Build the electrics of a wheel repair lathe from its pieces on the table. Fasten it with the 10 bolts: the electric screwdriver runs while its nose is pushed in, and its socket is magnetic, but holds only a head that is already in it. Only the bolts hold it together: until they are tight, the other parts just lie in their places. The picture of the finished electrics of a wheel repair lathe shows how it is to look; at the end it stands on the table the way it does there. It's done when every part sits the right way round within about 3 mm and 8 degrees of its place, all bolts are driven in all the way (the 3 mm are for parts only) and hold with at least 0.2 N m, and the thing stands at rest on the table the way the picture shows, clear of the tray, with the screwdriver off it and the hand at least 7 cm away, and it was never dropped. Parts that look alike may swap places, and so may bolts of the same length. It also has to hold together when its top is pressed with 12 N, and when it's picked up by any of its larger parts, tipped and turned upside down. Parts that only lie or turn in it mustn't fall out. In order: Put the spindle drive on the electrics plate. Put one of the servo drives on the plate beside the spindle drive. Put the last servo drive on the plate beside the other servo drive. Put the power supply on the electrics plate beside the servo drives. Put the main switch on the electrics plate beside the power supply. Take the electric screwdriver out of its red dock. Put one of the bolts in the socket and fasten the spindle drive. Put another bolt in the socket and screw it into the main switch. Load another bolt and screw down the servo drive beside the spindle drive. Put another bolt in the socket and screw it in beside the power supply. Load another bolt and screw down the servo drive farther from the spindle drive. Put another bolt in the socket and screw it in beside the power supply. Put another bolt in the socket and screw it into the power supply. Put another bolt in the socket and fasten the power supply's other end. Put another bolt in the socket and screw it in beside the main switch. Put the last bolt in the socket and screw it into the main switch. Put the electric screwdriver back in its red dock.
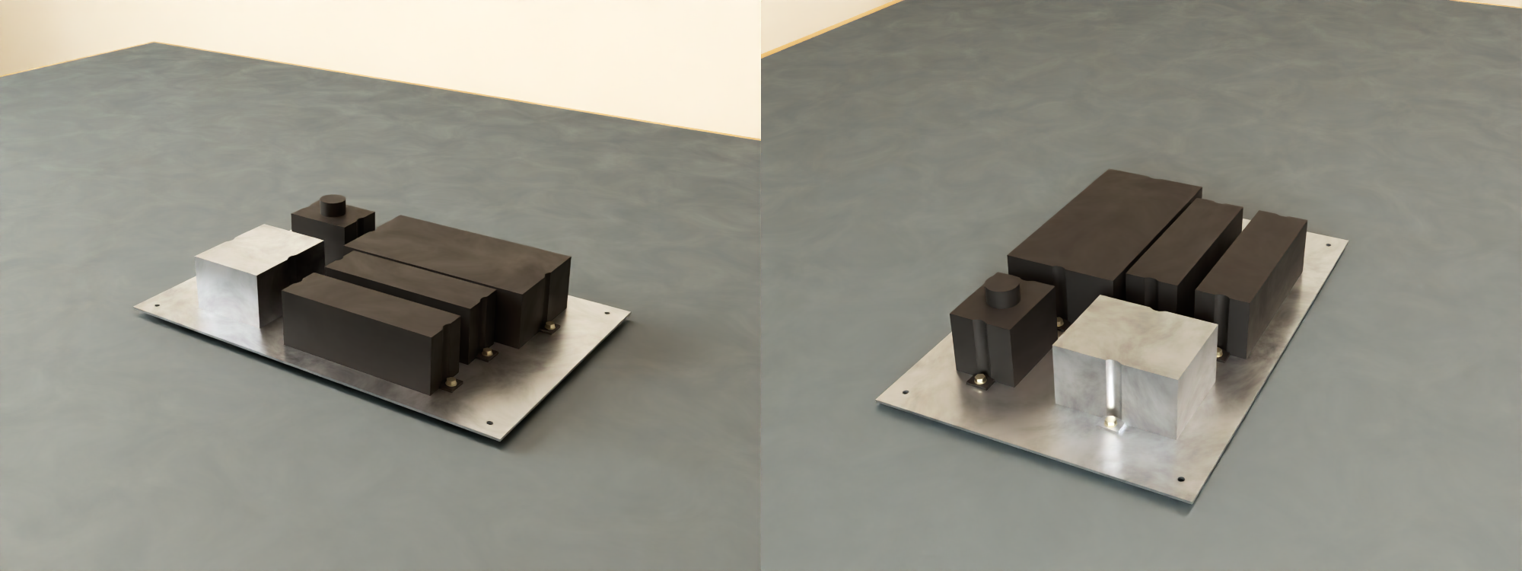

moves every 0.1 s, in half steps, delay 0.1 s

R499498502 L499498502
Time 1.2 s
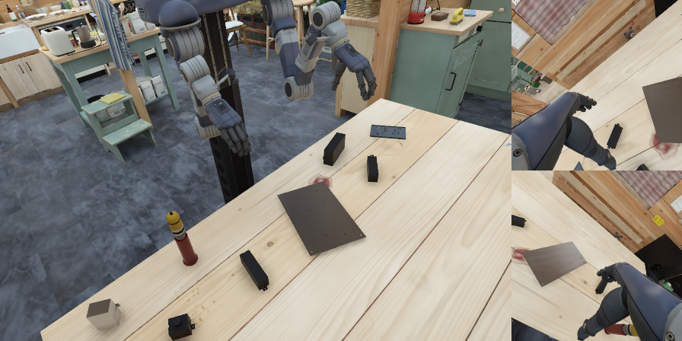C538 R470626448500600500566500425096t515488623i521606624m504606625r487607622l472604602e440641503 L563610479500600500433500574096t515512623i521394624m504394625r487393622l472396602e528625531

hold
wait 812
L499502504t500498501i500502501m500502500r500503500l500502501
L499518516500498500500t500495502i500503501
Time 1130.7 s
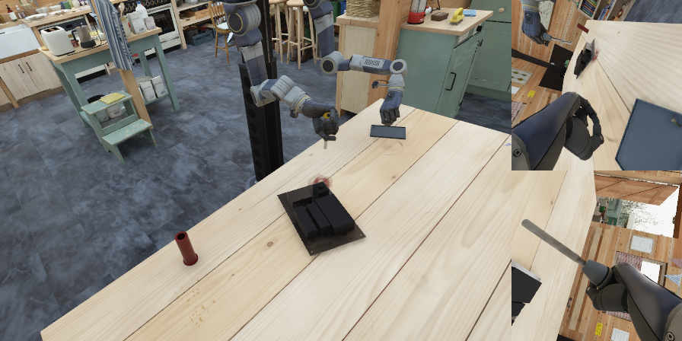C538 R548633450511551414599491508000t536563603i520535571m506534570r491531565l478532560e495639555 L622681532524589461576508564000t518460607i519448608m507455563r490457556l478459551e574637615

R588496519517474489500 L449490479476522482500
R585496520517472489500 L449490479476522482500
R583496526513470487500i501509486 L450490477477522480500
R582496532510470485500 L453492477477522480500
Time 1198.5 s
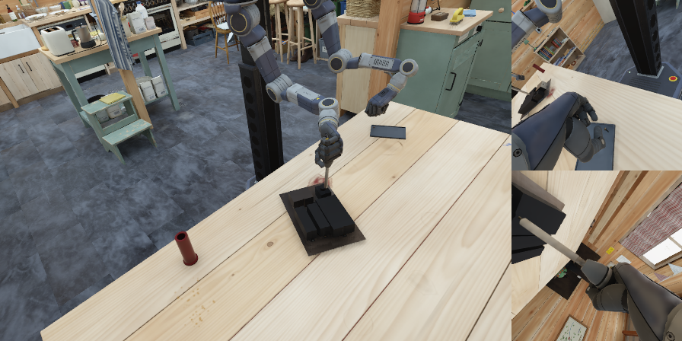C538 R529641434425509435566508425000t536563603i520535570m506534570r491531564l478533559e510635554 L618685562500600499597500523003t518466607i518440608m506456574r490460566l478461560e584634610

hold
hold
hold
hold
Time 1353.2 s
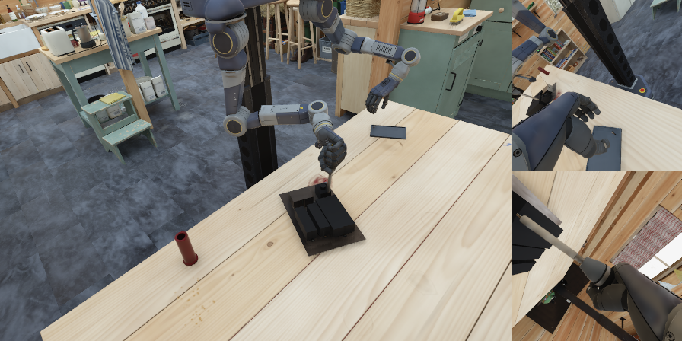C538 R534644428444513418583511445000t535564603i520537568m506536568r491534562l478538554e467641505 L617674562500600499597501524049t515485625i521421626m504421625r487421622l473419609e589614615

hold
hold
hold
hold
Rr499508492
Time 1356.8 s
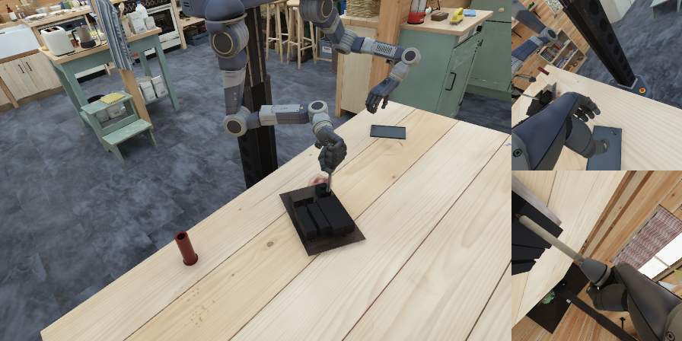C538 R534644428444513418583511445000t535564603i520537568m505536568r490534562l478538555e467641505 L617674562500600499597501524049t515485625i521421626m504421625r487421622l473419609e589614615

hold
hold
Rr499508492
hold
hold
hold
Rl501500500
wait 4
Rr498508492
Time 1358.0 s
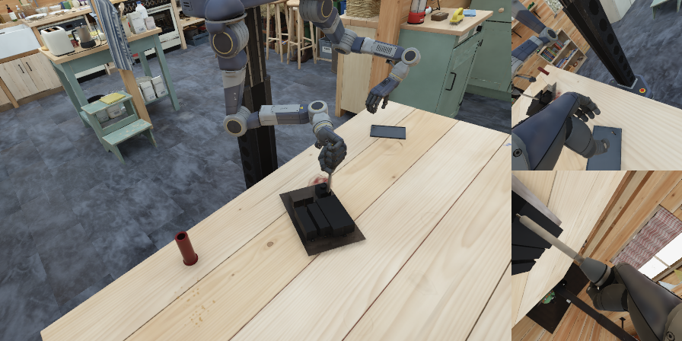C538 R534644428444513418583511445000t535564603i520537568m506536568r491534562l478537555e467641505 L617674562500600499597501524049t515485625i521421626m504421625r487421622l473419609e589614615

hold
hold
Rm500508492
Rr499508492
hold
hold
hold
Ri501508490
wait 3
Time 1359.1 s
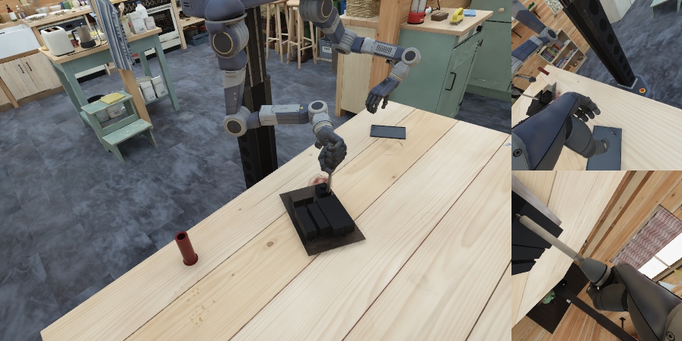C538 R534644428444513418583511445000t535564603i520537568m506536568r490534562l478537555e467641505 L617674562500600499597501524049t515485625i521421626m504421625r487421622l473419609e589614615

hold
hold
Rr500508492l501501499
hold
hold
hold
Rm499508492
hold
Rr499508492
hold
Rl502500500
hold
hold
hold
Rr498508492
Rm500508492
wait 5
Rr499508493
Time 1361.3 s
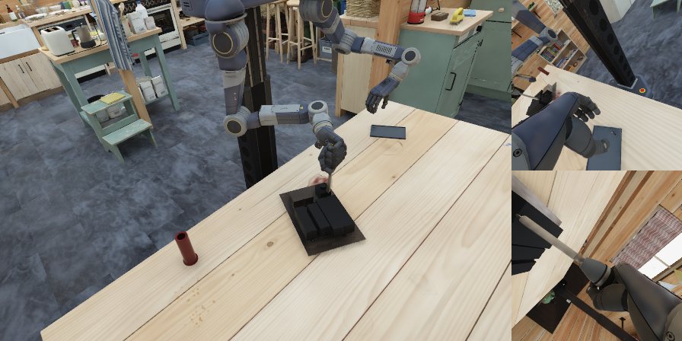C538 R534644428444513418583511445000t535564603i520537568m505536568r490534562l478537554e467641505 L617674562500600499597501524049t515485625i521421626m504421625r487421622l473419609e589614615

hold
hold
Rl501501501
hold
hold
Rl501501500
Rr500508492
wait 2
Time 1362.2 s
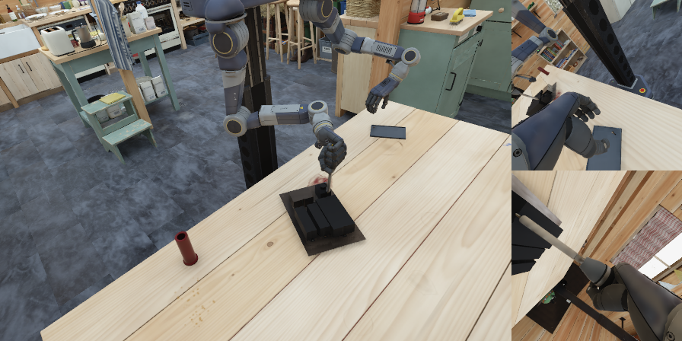C538 R534644428444513418583511445000t535564603i520537568m505536568r491534562l478538555e467641505 L617674562500600499597501524049t515485625i521421626m504421625r487421622l473419609e589614615

hold
hold
Rr499508492l501500499
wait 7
Rr498508492
hold
Rl502500500
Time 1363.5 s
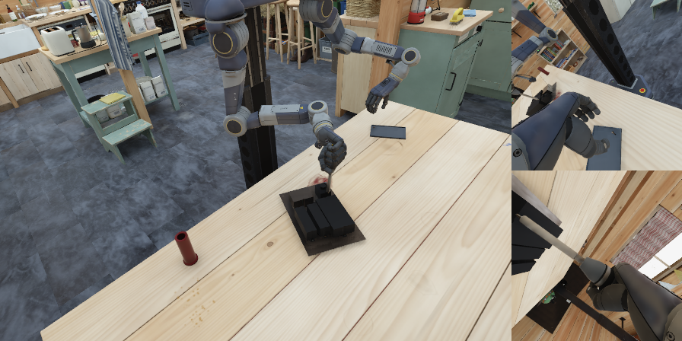C538 R534644428444513418583511445000t535564603i520537568m505536568r490534562l478538554e467641505 L617674562500600499597501524049t515485625i521421626m504421625r487421622l473419609e589614615

Rm500508491
Rr499508492
hold
hold
hold
Rl501501500
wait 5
Rr500508492
Ri500508490
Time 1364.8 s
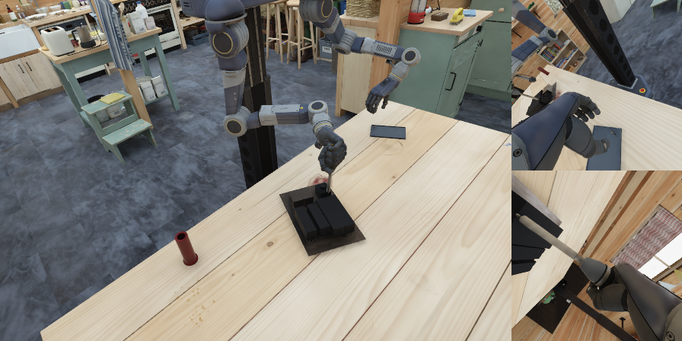C538 R534644428444513418583511445000t535564603i520537568m506536568r491534562l478538554e467641505 L617674562500600499597501524049t515485625i521421626m504421625r487421622l473419609e589614615

hold
hold
Rr499508492
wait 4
Ri501508490
hold
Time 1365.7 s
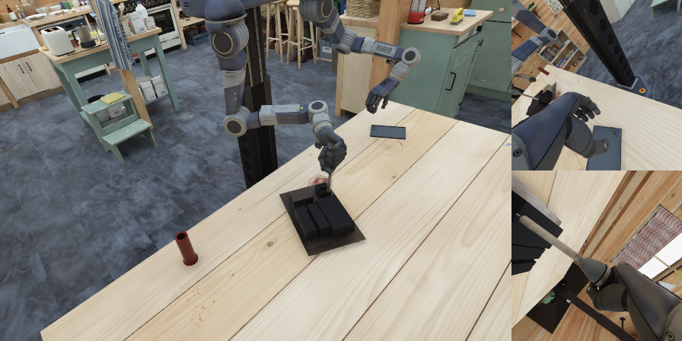C538 R534644428444513418583511445000t535564603i520537568m505536568r490534562l478538554e467641505 L617674562500600499597501524049t515485625i521421626m504421625r487421622l473419609e589614615

hold
Rm499508492
Rr498508492
hold
hold
Rm500508492
Rr499508492
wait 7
Rr500508492
hold
hold
hold
R497502501r499508492
R497510501503500499500
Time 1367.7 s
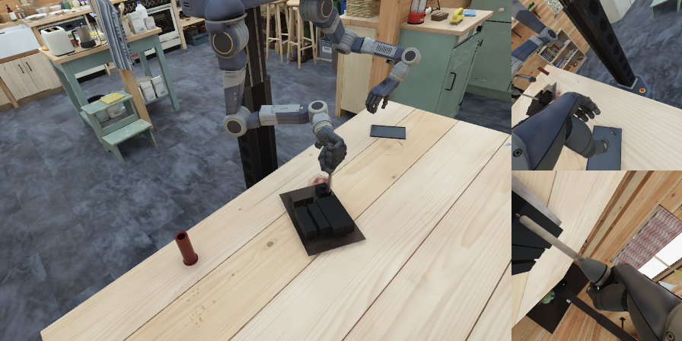C538 R534644428444513418583511445000t535564603i520537568m505536568r491534562l478538554e467641505 L617674562500600499597501524049t515485625i521421626m504421625r487421622l473419609e589614615

R494520501504500501500
R496526502
R497528505
R497526505
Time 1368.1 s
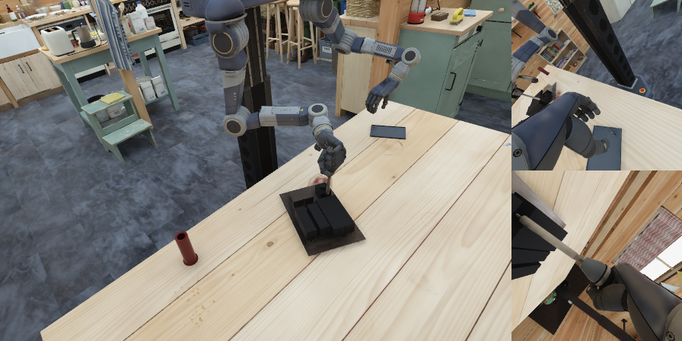C538 R534649428444514418583513445000t535564603i520537568m505536568r491534562l478538554e466640505 L617674562500600499597501524049t515485625i521421626m504421625r487421622l473419609e589614615

R494526506
R495520508
R495514511
R497508508
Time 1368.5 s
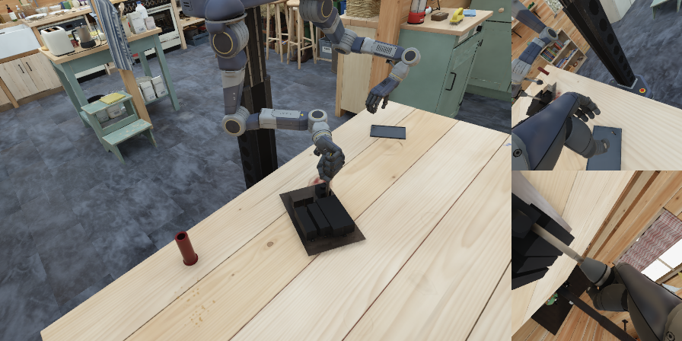C538 R533654430444514418583513445000t535564603i520537568m505536568r491534562l478538554e465640506 L617674562500600499597501524049t515485625i521421626m504421625r487421622l473419609e589614615

R499508504r498508492
R499508502503498499500
R497508501
R498506496
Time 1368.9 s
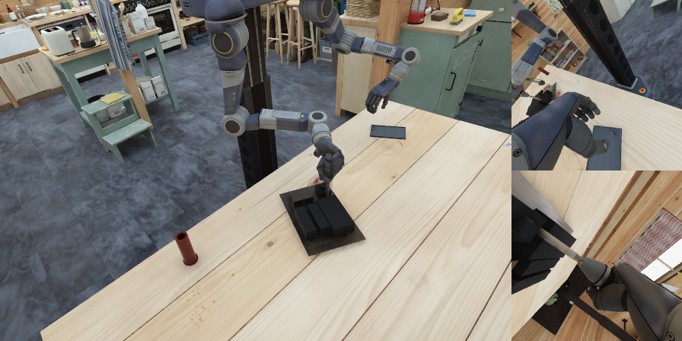C538 R533655430444514418583512446000t535564603i520537568m505536568r490534562l478538554e465640506 L617674563500600499597501524049t515485625i521421626m504421625r487421622l473419609e589614615

R499504494
R501502496r499508492
R499502494
R499502494
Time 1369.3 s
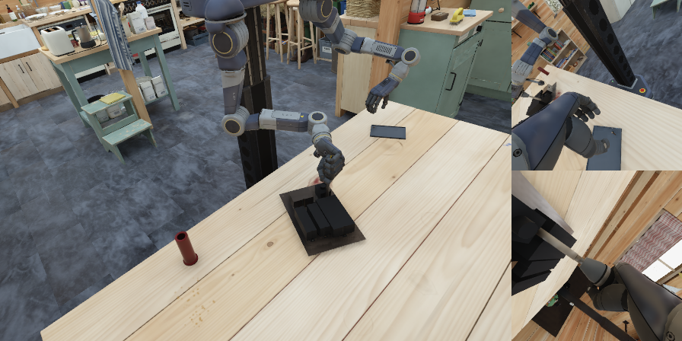C538 R534656429445515418583513446000t535564603i520537568m505536568r490534562l478538554e466640506 L617674562500600499597501524049t515485625i521421626m504421625r487421622l473419609e589614615

R499502494
R499502494m501508492r500508492
R498500496
R494502501
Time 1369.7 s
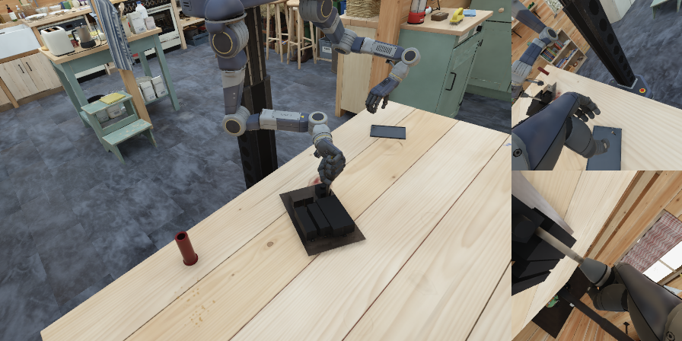C538 R534656428445515418583514447000t535564603i520537568m506536568r491534562l478538554e466640506 L617674563500600499597501524049t515485625i521421626m504421625r487421622l473419609e589614615

R494504506
R496504507
R497502505m500508491
hold
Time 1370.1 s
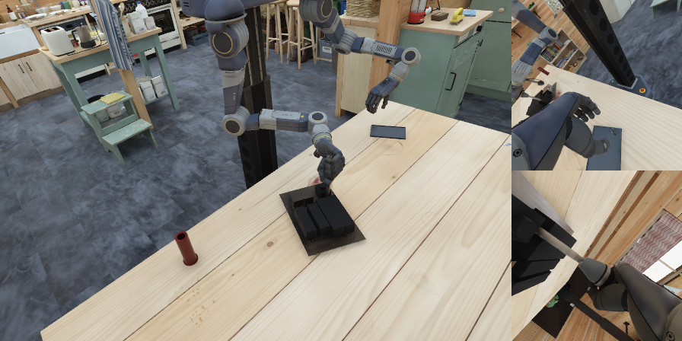C538 R534656429445515418583513446000t535564603i520537568m506536568r491534562l478538554e466640506 L617674563500600499597501524049t515485625i521421626m504421625r487421622l473419609e589614615

R496504502i501508490
R496504502m499508492
hold
Rr499508492
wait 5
Rl502500501
hold
hold
hold
Rl501500500
hold
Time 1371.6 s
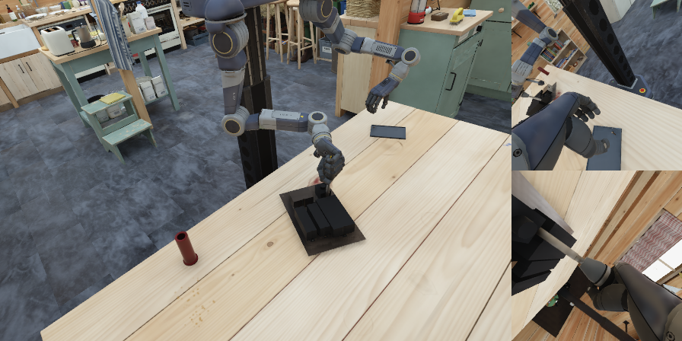C538 R534656429445515418583513446000t535564603i520537568m505536568r490534562l478538555e465640506 L617674563500600499597501524049t515485625i521421626m504421625r487421622l473419609e589614615

hold
Rl501501500
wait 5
Rm500508491r498508492l501501499
hold
Ri501508491
hold
R497502501r499508492
R496498502l502500500
R496494502
R498492503m500508492
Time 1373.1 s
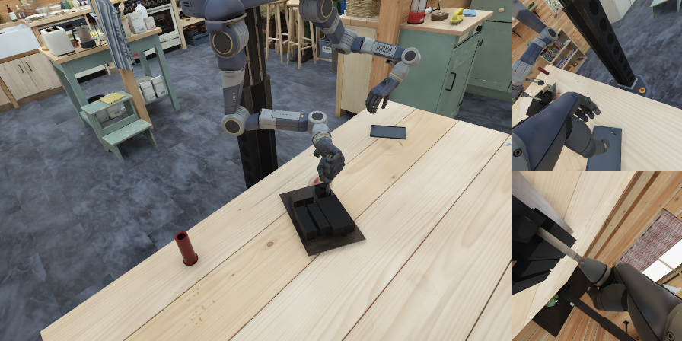C538 R533655429445515418583513446000t535564603i520537568m505536568r490534562l478537554e465640506 L617674562500600499597501524049t515485625i521421626m504421625r487421622l473419609e589614615

R497490505r499508492
R494494506
R492498505
R493504503
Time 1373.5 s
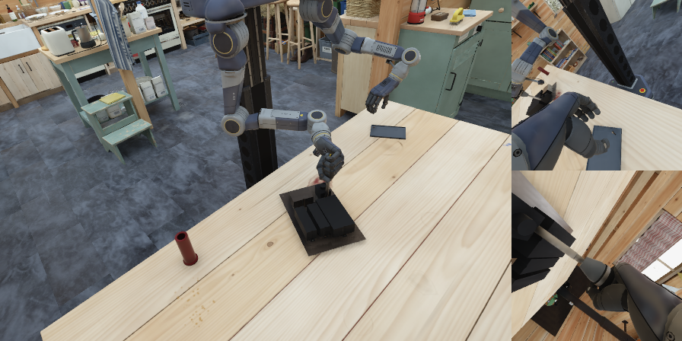C538 R533654430445514418583513446000t535564603i520537569m506536568r490534562l478537554e465640506 L618674562500600499597501524049t515485625i521421626m504421625r487421622l473419609e589614615

R494508501r500508492
R496508499i501507490
R496506499
R498506496r499508492l501501500
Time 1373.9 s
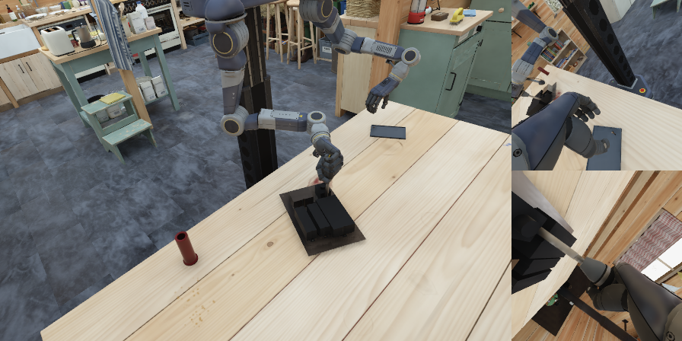C538 R533655430445514418583512446000t535564603i520537568m506536568r491534561l478537554e464640506 L617674563500600499597501524049t515485625i521421626m504421625r487421622l473419609e589614615

R500506493
R500504493
R499502494
R499502494
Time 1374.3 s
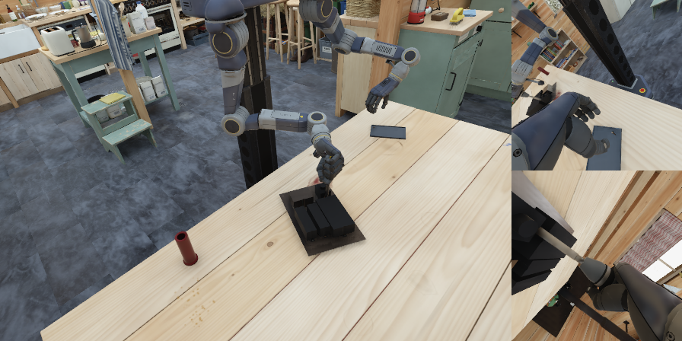C538 R533656429445515418583513446000t535564603i520537568m506536568r491534562l478538555e465640506 L617674562500600499597501524049t515485625i521421626m504421625r487421622l473419609e589614615

R499502494
R497500493
hold
R496498502
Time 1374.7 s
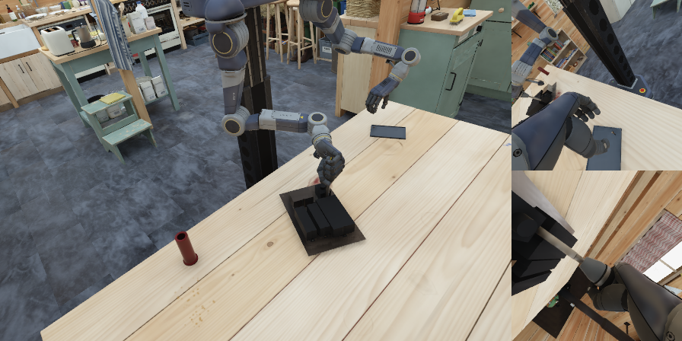C538 R533656428445515418583513446000t535564603i520537568m506536568r491534562l478538555e466640506 L617674562500600499597501524049t515485625i521421626m504421625r487421622l473419609e589614615

R496500507
R496500507
R497498505
R498498503
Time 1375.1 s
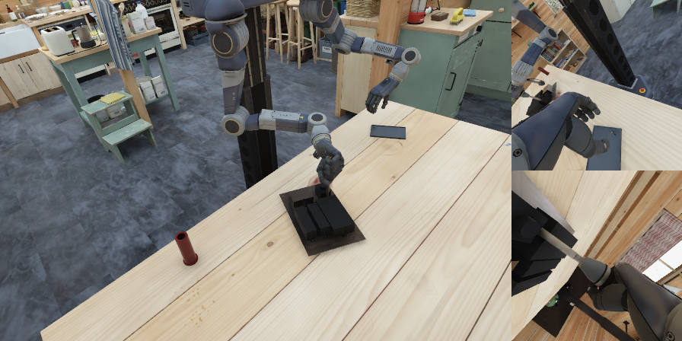C538 R533656429445514418583513446000t535564603i520537568m506536568r491534562l478538555e465640506 L617674563500600499597501524049t515485625i521421626m504421625r487421622l473419609e589614615

R497498501500500500500i500508490r498508492
R497498501
hold
hold
hold
Rr499508492
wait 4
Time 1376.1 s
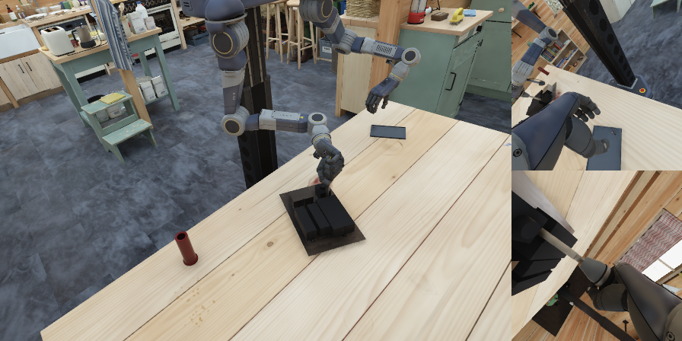C538 R533656429444514418583513446000t535564603i520537568m505536568r490534562l478537554e465640506 L617674562500600499597501524049t515485625i521421626m504421625r487421622l473419609e589614615

hold
hold
hold
hold
Ri501508490m499508491r500508492
hold
hold
hold
hold
hold
Rr499508492
hold
Rm500508492
hold
hold
hold
hold
hold
Rr498508492l501500499
hold
hold
hold
hold
Rl501500500
hold
Rr499508493
hold
hold
Rl501501500
hold
Rr500508492
hold
hold
hold
hold
hold
Rr499508492
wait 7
Rr498508492
hold
R497502505500500500500
R497504508498500499500
R496506507498500499500
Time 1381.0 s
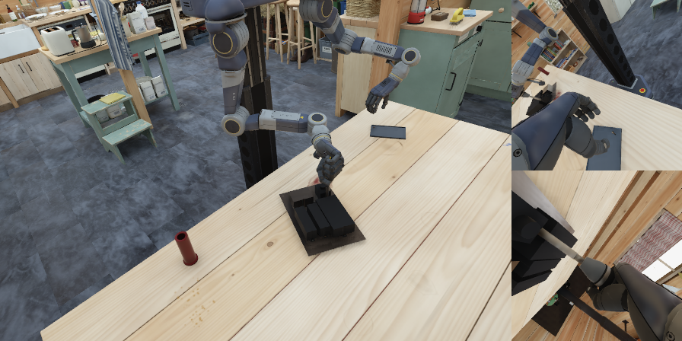C538 R533656429444513418583512446000t535564603i520537568m505536568r490534562l478537554e465640506 L618674562500600499597501524049t515485625i521421626m504421625r487421622l473419609e589614615

R496508507498498499500
R496510507497498501500r499508492
R496512507496500499500
R495514508
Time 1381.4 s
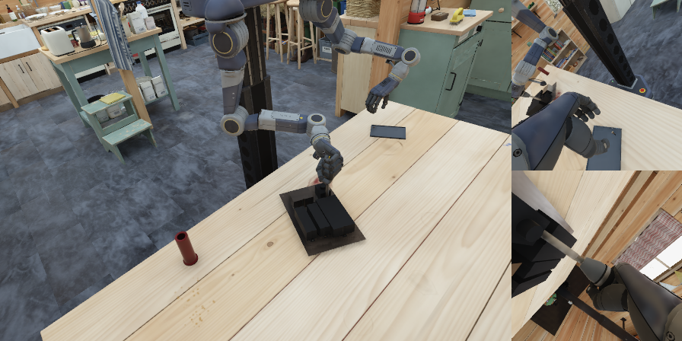C538 R533657430445512417583510446000t535564603i520537568m505536568r490534562l478538554e464640506 L617674563500600499597501524049t515485625i521421626m504421625r487421622l473419609e589614615

R496514507497500501500i501508491r500508492
R495514504
hold
hold
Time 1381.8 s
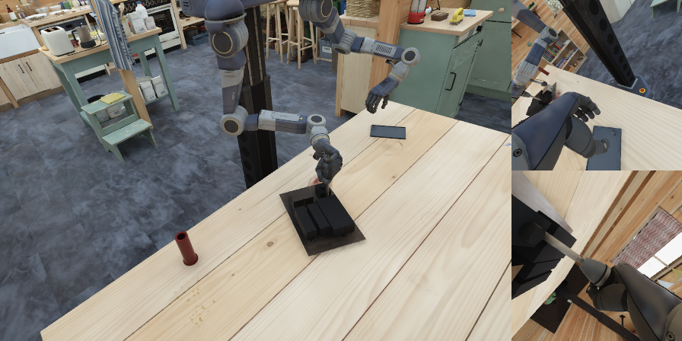C538 R532657431445512418583508445000t535564603i520537568m505536568r491534562l478538554e464640506 L617674563500600499597501524049t515485625i521421626m504421625r487421622l473419609e590614615

hold
Rl502500500
hold
Ri501508490
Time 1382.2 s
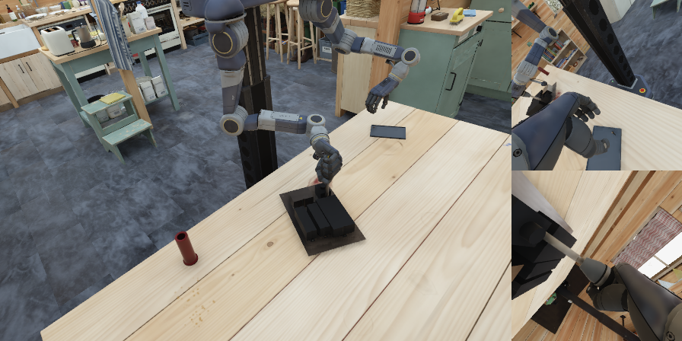C538 R532657431445512418583508445000t535564603i520537569m505536568r491534562l478537554e464640506 L617674563500600499597501524049t515485625i521421626m504421625r487421622l473419609e590614615

hold
R498514503
Rl501501500
hold
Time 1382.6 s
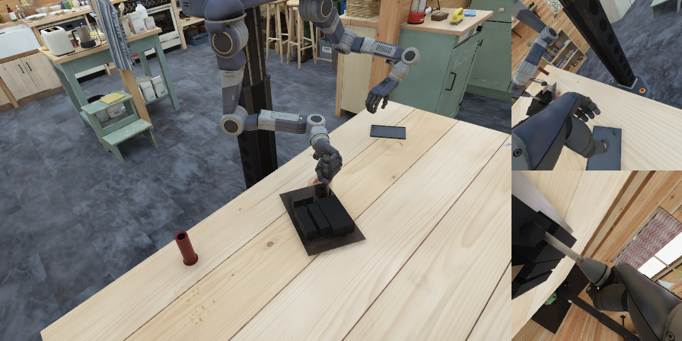C538 R532657431445512418583508445000t535564603i520537568m505536568r491534562l478537555e464640506 L617674563500600499597501524049t515485625i521421626m504421625r487421622l473419609e590614615

hold
hold
hold
hold
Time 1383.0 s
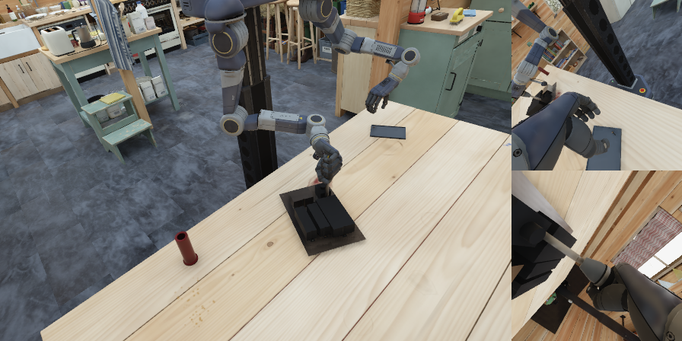C538 R532657431445512418583508445000t535564603i520537569m505536568r491534562l478537555e464640506 L617674563500600499597501524049t515485625i521421626m504421625r487421622l473419609e590614615

hold
hold
Rr499508492
hold
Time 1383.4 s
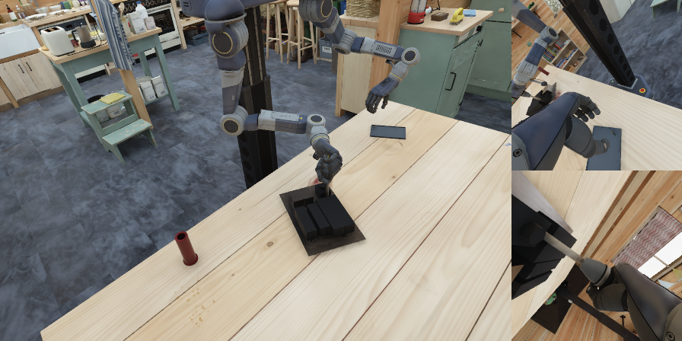C538 R532657431445512418583508445000t535564603i520537569m505536568r491534562l478537555e464640506 L617674563500600499597501524049t515485625i521421626m504421625r487421622l473419609e590614615

hold
Rl501501499
hold
hold
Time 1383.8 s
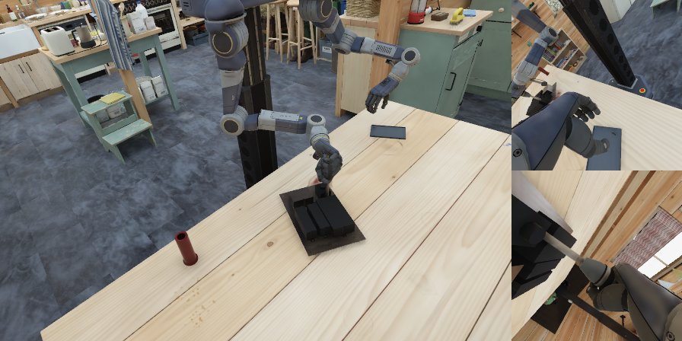C538 R532657431445512418583508445000t535564603i520537569m505536568r491534562l477538554e464640506 L617674563500600499597501524049t515485625i521421626m504421625r487421622l473419609e590614615

hold
Rm501508491
hold
hold
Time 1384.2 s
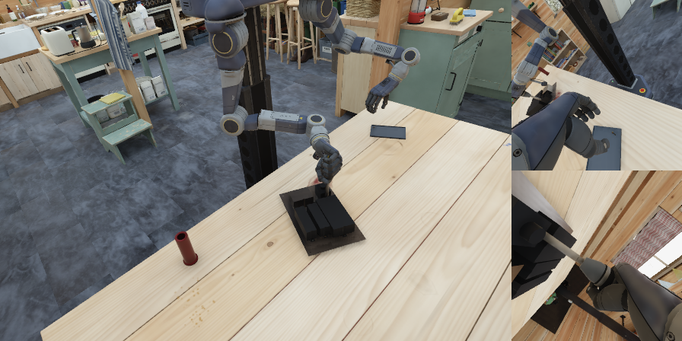C538 R532657431445512418583508445000t535564603i520537569m506536568r491534562l477538554e464640506 L617674563500600499597501524049t515485625i521421626m504421625r487421622l473419609e590614615

hold
hold
Ri501507490
Rm500508492
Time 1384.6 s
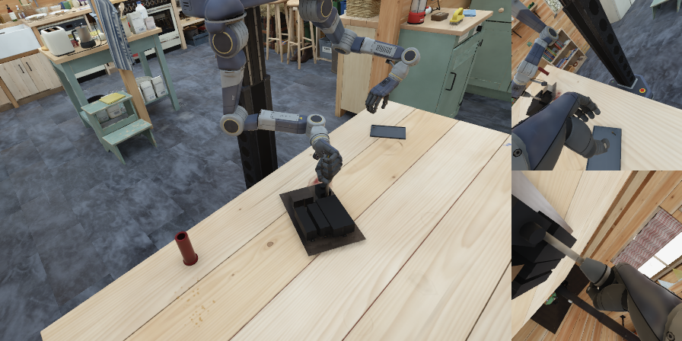C538 R532657431445512418583508445000t535564603i520537569m506536568r491534562l477538554e464640506 L617674563500600499597501524049t515485625i521421626m504421625r487421622l473419609e590614615

Rl502500500
hold
hold
hold
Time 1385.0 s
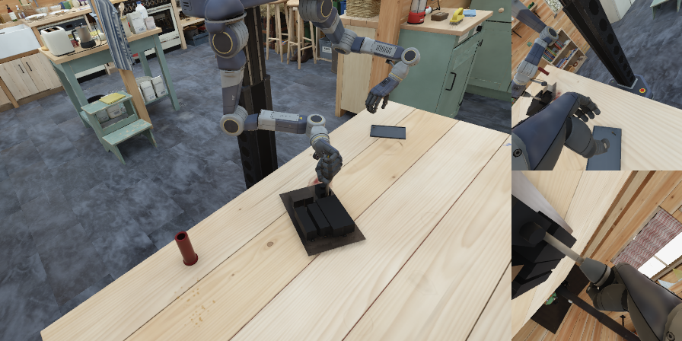C538 R532657431445512418583508445000t535564603i520537569m506536568r491534562l478537554e464640506 L617674563500600499597501524049t515485625i521421626m504421625r487421622l473419609e590614615

hold
Rm499508491l501501500
hold
hold
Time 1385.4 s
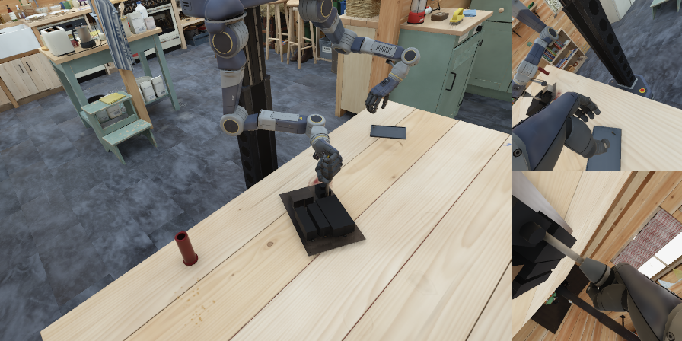C538 R532657431445512418583508445000t535564603i520537569m505536568r491534562l478537554e464640506 L617674563500600499597501524049t515485625i521421626m504421625r487421622l473419609e590614615

R498516503
hold
hold
hold
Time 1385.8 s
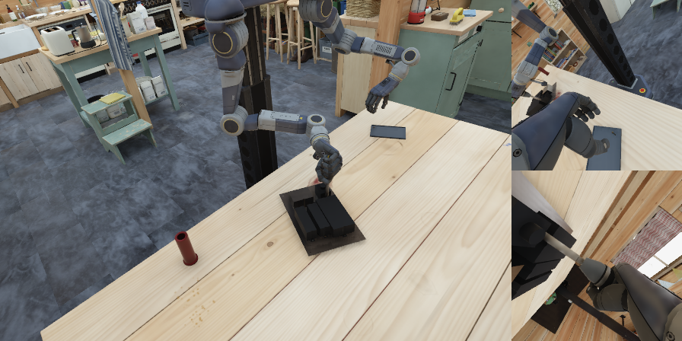C538 R532657431445512418583508445000t535564603i520537569m505536568r491534562l477537555e464640506 L617674563500600499597500524049t515485625i521421626m504421625r487421622l473419609e590614615

Rm500508492
hold
hold
hold
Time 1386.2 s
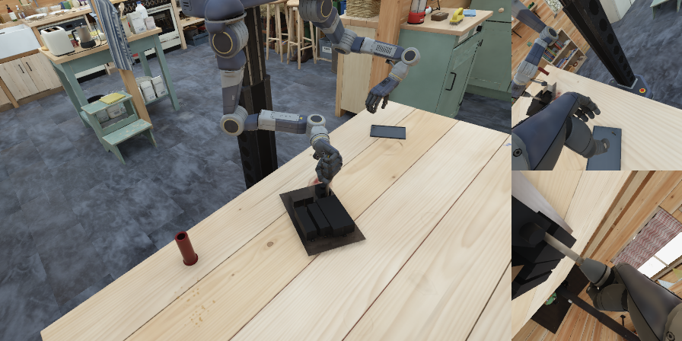C538 R533657431445512418583508445000t535564603i520537569m505536568r490534562l477537555e464640506 L617674563500600499597501524049t515485625i521421626m504421625r487421622l473419609e590614615

Rm501508491
hold
hold
Ri501507489
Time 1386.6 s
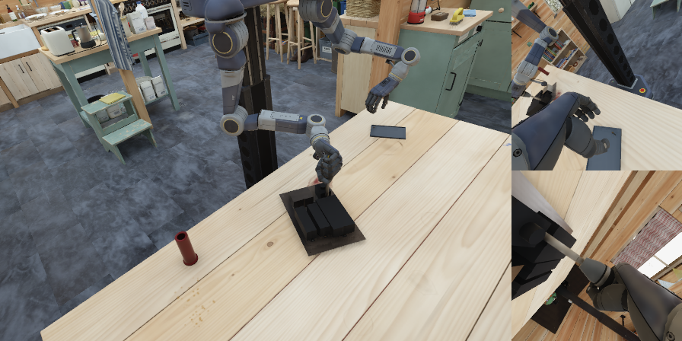C538 R532657431445512418583508445000t535564603i520537569m506536568r491534562l477537555e464640506 L617674563500600499597501524049t515485625i521421626m504421625r487421622l473419609e590614615

hold
hold
hold
Rm500508492
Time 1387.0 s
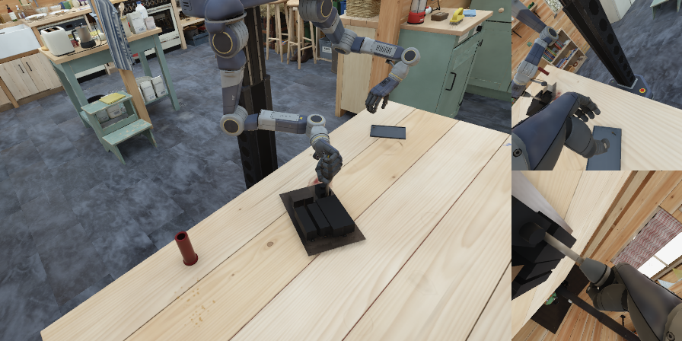C538 R532657431445512418583508445000t535564603i520537568m506536568r491534562l477537555e464640506 L617674563500600499597501524049t515485625i521421626m504421625r487421622l473419609e590614615

hold
hold
R499518502
hold
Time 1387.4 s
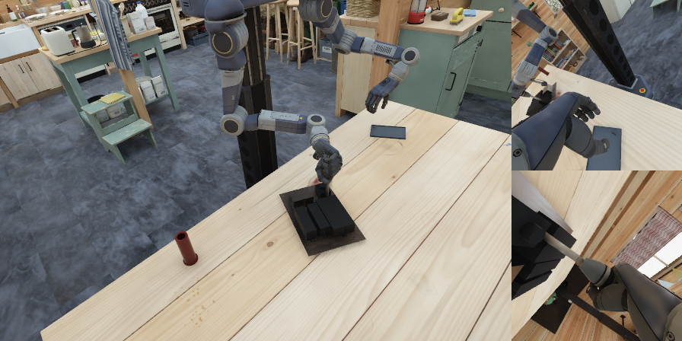C538 R532657431445512418583508445000t535564603i520537568m506536568r491534562l477537555e464640506 L617674563500600499597501524049t515485625i521421626m504421625r487421622l473419609e590614615

hold
hold
Rr500508492
hold
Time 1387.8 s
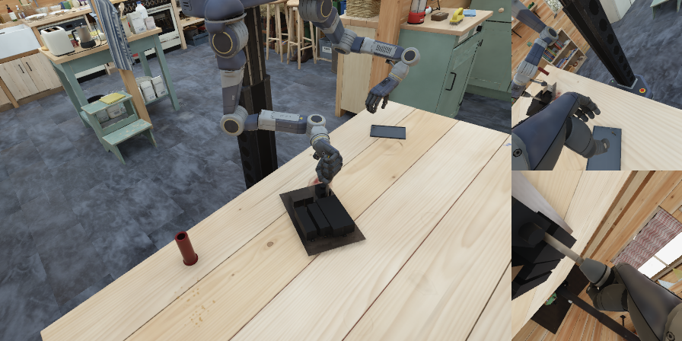C538 R533657431445512418583508445000t535564603i520537568m506536568r490534562l477537555e464640506 L617674563500600499597500524049t515485625i521421626m504421625r487421622l473419609e590614615

hold
hold
Ri501508490l501501499
hold
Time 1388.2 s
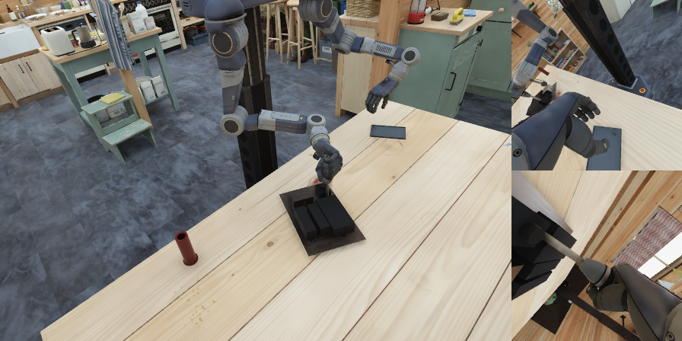C538 R533657431445513418583508445000t535564603i520537568m506536568r491534562l477537555e464640506 L617674563500600499597500524049t515485625i521421626m504421625r487421622l473419609e590614615

hold
Rm499508492
hold
hold
